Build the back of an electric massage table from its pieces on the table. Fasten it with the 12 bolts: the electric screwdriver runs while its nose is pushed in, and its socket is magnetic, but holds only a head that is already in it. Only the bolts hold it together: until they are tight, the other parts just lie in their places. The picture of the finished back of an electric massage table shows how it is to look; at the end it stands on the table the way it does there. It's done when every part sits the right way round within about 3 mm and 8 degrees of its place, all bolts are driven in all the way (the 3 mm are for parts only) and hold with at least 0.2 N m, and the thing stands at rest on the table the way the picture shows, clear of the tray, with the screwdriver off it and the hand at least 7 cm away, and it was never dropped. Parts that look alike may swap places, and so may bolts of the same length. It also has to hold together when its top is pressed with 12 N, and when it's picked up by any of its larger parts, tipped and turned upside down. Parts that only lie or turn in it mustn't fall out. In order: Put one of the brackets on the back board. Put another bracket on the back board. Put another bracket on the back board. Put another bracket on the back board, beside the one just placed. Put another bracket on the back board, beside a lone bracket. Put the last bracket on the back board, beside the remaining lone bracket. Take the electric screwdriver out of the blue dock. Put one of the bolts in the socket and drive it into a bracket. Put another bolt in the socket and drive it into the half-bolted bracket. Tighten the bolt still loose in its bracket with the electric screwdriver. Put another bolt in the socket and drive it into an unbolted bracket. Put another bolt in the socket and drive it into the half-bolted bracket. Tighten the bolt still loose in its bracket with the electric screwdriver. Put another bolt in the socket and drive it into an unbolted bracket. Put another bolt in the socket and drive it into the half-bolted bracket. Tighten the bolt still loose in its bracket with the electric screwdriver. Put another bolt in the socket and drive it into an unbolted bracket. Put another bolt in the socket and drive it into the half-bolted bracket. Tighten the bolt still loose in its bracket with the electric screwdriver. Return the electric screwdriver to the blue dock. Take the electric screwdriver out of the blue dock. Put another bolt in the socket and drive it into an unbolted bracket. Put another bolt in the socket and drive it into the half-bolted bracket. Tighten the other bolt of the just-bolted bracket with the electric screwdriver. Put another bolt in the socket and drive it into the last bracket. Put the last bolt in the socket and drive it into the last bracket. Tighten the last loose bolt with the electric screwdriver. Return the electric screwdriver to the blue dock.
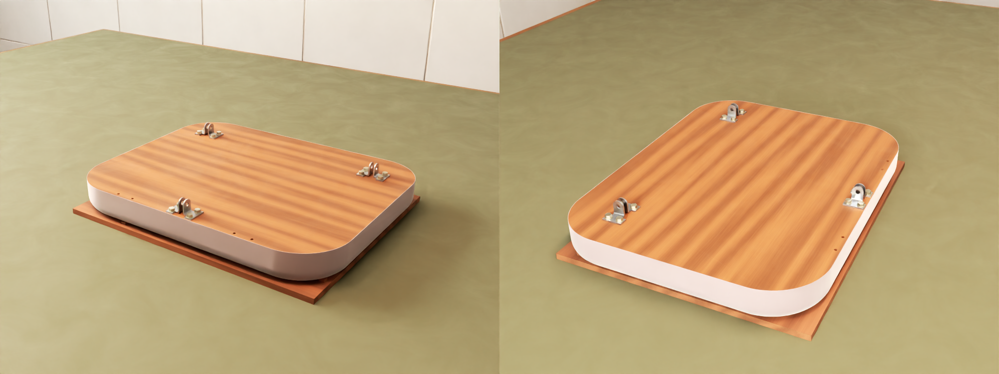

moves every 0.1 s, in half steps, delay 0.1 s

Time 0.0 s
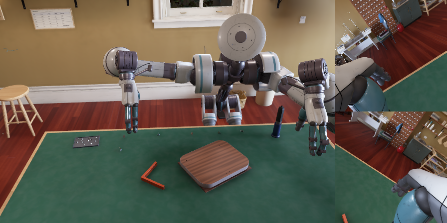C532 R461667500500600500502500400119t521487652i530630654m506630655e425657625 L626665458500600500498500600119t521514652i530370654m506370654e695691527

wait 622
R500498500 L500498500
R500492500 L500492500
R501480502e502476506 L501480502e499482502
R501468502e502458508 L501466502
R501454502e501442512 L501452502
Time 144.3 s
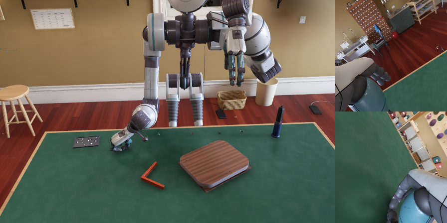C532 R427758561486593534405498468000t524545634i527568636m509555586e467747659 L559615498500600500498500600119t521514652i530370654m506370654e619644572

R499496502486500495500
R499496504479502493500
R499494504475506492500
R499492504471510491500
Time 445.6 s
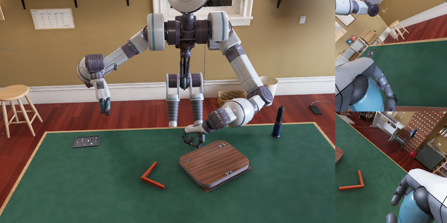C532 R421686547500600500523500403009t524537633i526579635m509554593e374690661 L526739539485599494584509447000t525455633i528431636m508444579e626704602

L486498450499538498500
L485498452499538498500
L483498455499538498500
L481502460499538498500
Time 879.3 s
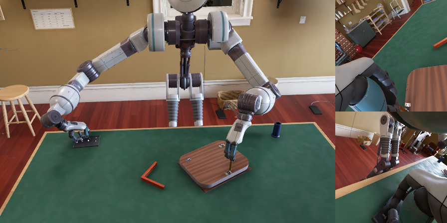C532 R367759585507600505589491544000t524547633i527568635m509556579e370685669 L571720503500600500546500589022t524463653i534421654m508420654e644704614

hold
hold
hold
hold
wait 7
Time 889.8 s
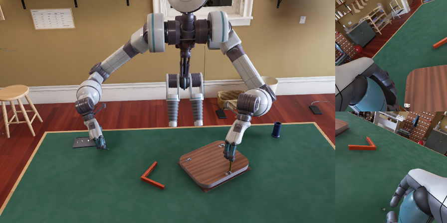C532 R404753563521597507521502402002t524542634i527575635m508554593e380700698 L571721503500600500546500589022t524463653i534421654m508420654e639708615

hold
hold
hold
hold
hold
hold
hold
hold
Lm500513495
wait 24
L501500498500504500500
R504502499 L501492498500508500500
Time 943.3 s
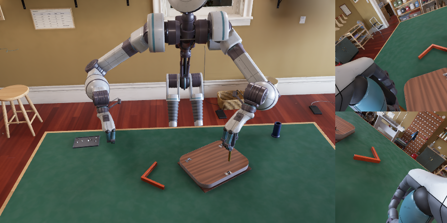C532 R421738556497599487529489405000t524549633i528565635m508555583e375694694 L567701504499600501570500571022t524463653i534421654m508420654e639697604

R552426479474486528500 L448408516500506500500
R555432481474486528500 L439416519500506500500
R553438481474486528500 L429424521500508500500
R553450481474486528500 L421432524500508500500
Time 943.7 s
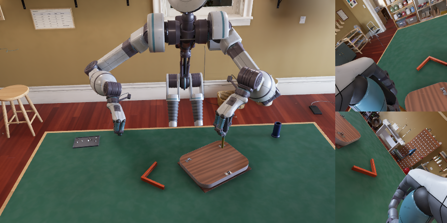C532 R430724552481594472540481410000t524549633i528565635m508555583e375695690 L558685507499600500573501568022t524463653i534421654m508420654e635692598

R553462481474486528500 L416440525500508500500
R553472481474486528500 L412448526500506500500
R553482481472488528500 L408454527500508500500
R552494479472488528500 L404462528500508500500
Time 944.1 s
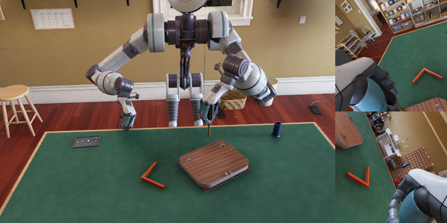C532 R440715547467582454553476419000t524549633i528565635m508555583e378700684 L541673512499600500577500564022t524463653i534421654m508420654e626687590

R552500479472488528500 L403468531500508500500
R552506479472490528500 L401474531500506500500
R553512481470490527500 L400480529501506502500
R552514479470492527500 L400488529501508502500
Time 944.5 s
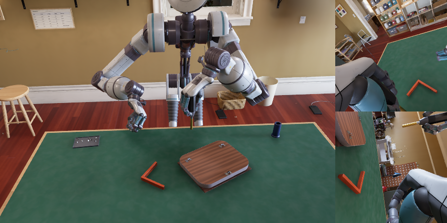C532 R451714541454561435565473429000t524549633i528565635m508555583e390714682 L519666518500600501580500560022t524463653i534421654m508420654e610683582

R552516479471492529500 L401494531500508500500
R552514477470494527500 L399502532500508500500
R550514480472494526500 L398506530500506500500
R543512482475496523500 L400514529501506502500
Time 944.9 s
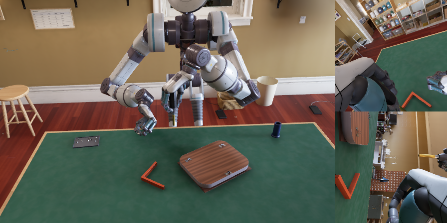C532 R460716537449539424573473437000t524549633i528565635m508555583e401723683 L501666524500600501583500556022t524463653i534421654m508420654e600682579

R535508484478496518500 L405522530499506502500
R526506489485498512500 L410538529499508502500
R517504493490498509500 L418548527498508501500
L433556520500506500500
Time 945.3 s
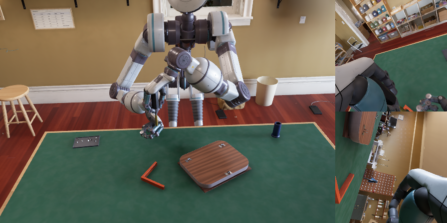C532 R468717533446521418577474442000t524549633i528565635m508555583e413732685 L481671530499600501586500552022t524463653i534421654m508420654e587684578

R502502499 L448556516500506500500
L468548511
L483532507499504502500
L494518502
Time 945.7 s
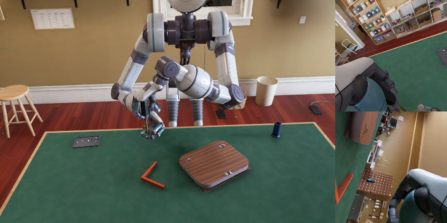C532 R469717533446518418578474443000t524549633i528565635m508555583e415733685 L470682533500600501588499548022t524463653i534421654m508420654e580689581

hold
hold
hold
Re543522519
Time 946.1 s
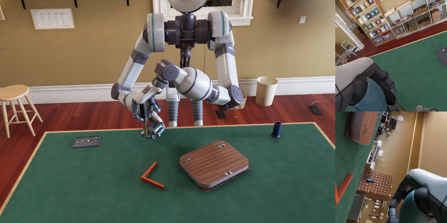C532 R469717533446518418578474443000t524549633i528565635m508555583e414733685 L469685533499600501588500547022t524463653i534421654m508420654e580690582

hold
hold
hold
hold
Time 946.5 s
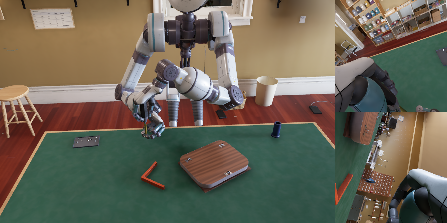C532 R469717533446518418578474443000t524549633i528565635m508555583e420736688 L469684533499600501588500547022t524463653i534421654m508420654e581690582

hold
hold
hold
hold
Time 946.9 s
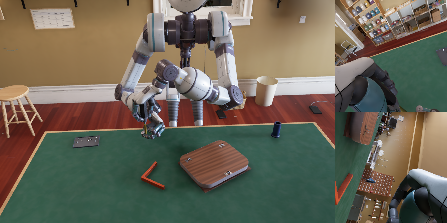C532 R469717533446518418578474443000t524549633i528565635m508555583e420736688 L469685533499600501588500547022t524463653i534421654m508420654e581690582

hold
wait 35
L501500502500494500500
L501502504500486500500
L503506503500478500500
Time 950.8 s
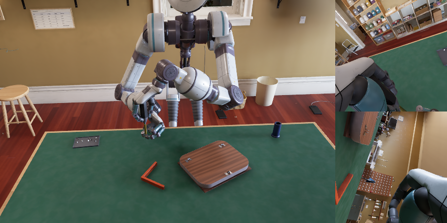C532 R469717533446518418578474443000t524549633i528565635m508555583e420736688 L469685534499600501586500551022t524463653i534421654m508420654e581691582

L503508503500470500500
L501510504500468500500
L501510504500468500500
R500498500 L501508502500476500500
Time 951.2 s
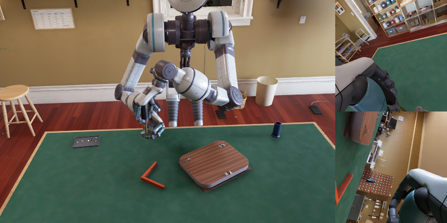C532 R469717533446518418578474443000t524549633i528565635m508555583e420736688 L469687534499600501575500566022t524463653i534421654m508420654e580693584

L501506502500486500500
L501504502
L500504500
hold
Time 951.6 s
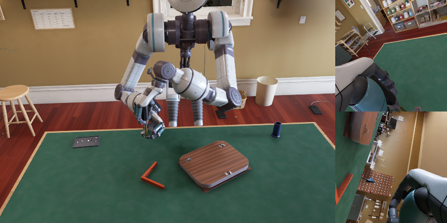C532 R469717533446518418578474443000t524549633i528565635m508555583e420736688 L469689534499600501568500573022t524463653i534421654m508420654e579695585

L500500500
L501500502500496500500
L502500501500490500500
L502500501500486500500
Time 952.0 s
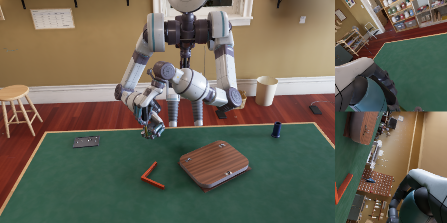C532 R469717533446518418578474443000t525549633i528565635m508555583e420736688 L469689534498600501566500575022t524463653i534421654m508420654e579695585

L501500502498486501500
L499500502500496500500
L498500501500508500500
L498498499500516500500
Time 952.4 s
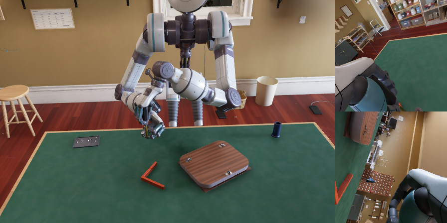C532 R469717533446518418578474443000t525549633i528565635m508555583e420736688 L469689535498600501563500578022t524463653i534421654m508420654e579696585

L499500498500522500500
L501498498500522500500
L501498498500518500500
L502498499500508500500
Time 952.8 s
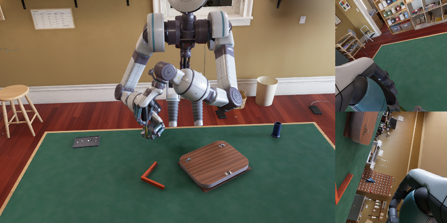C532 R469717533446518417578474443000t525549633i528565636m508555583e420736688 L469689534499600501574500567022t524463653i534421654m508420654e580695585

L502500501500496500500
L501500502500488500500
Rt500504498 L499500502500484500500
L499498502
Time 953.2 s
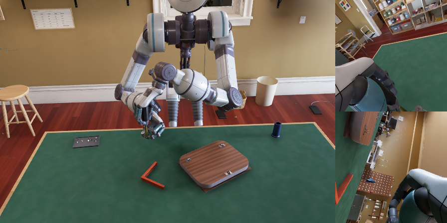C532 R469717533446518418578474443000t525549633i528565636m508555583e420736688 L470689534499600501571500570022t524463653i534421654m508420654e580695585

L501496502500496500500
L500492500
L500490500
L500486500
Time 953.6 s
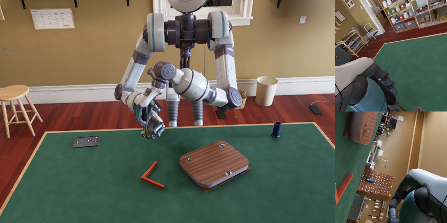C532 R469717533446518418578474443000t524550633i528565636m508555583e420736688 L469689534498600501569501573022t524463653i534421654m508420654e579695585

L500484500
Ri501497498 L499482498
L499482498
Rt501503499i501496498m500500499 L499484496
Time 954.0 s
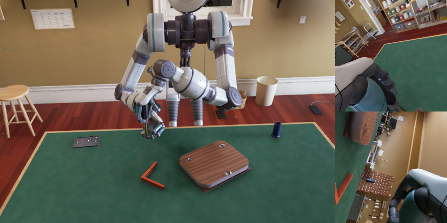C532 R469717533446518418578474443000t524551632i528564635m508555583e420736688 L469686534498600501569500573022t524463653i534421654m508420654e579694584

Rt501504499m500500498 L499488498
Rm500500497
Rt500503499i500497498
Rt500502499i500498498m500500501
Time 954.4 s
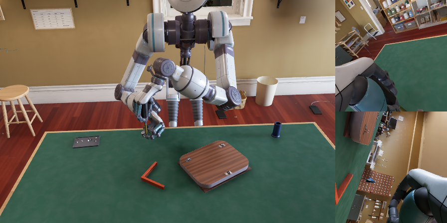C532 R469717533446518418578474443000t524551633i528564635m508555580e420736688 L469684534498600501569500573022t524463653i534421654m508420654e578693583

Rm500500503
Rt501503499i501497498 Le447546533
Ri501496498m501500500
R499502502t501503499m500500498 L497500503
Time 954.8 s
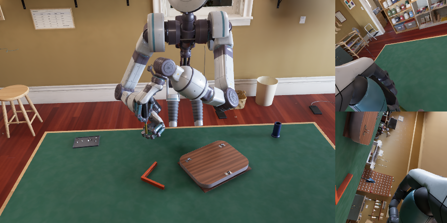C532 R469717533446518418578474443000t524552632i528565635m509555583e420735687 L469684533498600501569501573022t524463653i534421654m508420654e575696585

hold
Ri500497498
hold
Rm500500501
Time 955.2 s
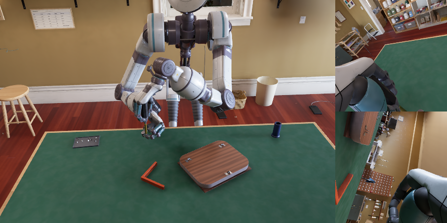C532 R469717533446518418578474443000t524552633i528564635m509555581e420736688 L469684533498600501569500573022t524463653i534421654m508420654e572698588

hold
hold
hold
hold
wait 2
